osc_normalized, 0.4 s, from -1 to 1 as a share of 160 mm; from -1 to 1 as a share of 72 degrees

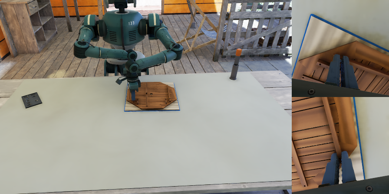R 322 57 33, 13 1 -99, 0 -100 0, 7. L 481 59 40, 1 -1 -100, -99 -17 0, 5. Base. Camera 1610 95 793, -83 3 -55, 5 100 -1

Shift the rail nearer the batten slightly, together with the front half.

[0.000, 0.000, 0.000, 0.000, 0.000, 0.000, 1.00, 0.000, 0.000, 0.000, 0.000, 0.000, 0.000, 1.00, 0.000, 0.000, 0.000]
